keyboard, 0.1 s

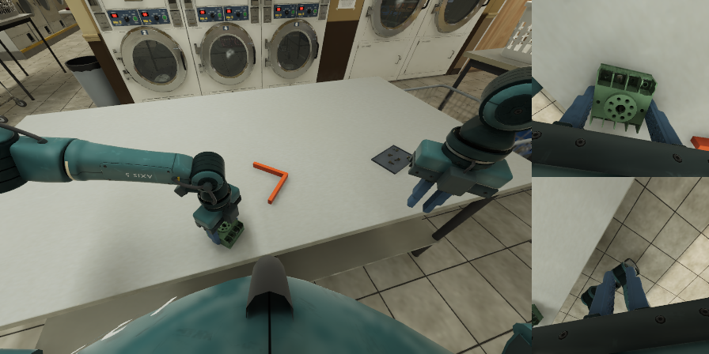R 303 318 237, 0 100 1, 88 0 -48, 17. L -107 476 272, 1 100 0, 49 0 87, 65. Base. Head 1 46. Camera 499, 0 72 69, 100 0 0

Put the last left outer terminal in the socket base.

L> f1 x6
